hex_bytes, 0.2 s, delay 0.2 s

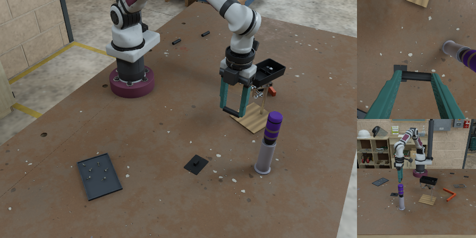R 149 572 705, 0 100 -1, 78 -1 -63, 48. Camera 767, 0 66 75, 100 -1 0

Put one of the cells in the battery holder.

9AB8F874180D8004B96E9
